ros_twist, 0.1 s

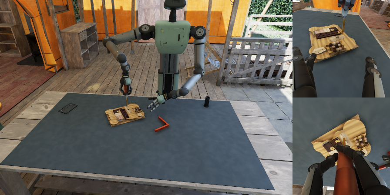R 416 -387 176, 14 -4 -99, -7 100 -5, 27, tips 0 -14 143, 23 -4 145, 0 31 146, -23 0 145. L 420 -177 88, 0 -91 -42, -100 0 0, 126, tips 0 76 145, 23 -102 130, 0 -74 147, -23 -102 129. Base. Camera 1815 -81 987, -85 -8 -52, -9 100 0

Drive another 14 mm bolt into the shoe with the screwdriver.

right_twist: {linear: {x: 0.000, y: 0.000, z: 0.000}, angular: {x: 0.00, y: 0.00, z: 0.00}}
right_gripper: {position: 0.013}
right_thumb: {thumb_x: 0.000, thumb_y: 0.000, thumb_z: 0.000}
right_index: {index_x: 0.000, index_y: 0.000, index_z: 0.000}
right_middle: {middle_x: 0.000, middle_y: 0.000, middle_z: 0.000}
right_ring: {ring_x: 0.000, ring_y: 0.000, ring_z: 0.000}
left_twist: {linear: {x: 0.000, y: 0.000, z: 0.000}, angular: {x: 0.00, y: 0.00, z: 0.00}}
left_gripper: {position: 0.126}
left_thumb: {thumb_x: 0.000, thumb_y: 0.000, thumb_z: 0.000}
left_index: {index_x: 0.000, index_y: 0.000, index_z: 0.000}
left_middle: {middle_x: 0.000, middle_y: 0.000, middle_z: 0.000}
left_ring: {ring_x: 0.000, ring_y: 0.000, ring_z: 0.000}
cmd_vel: {linear: {x: 0.000, y: 0.000}, angular: {z: 0.00}}
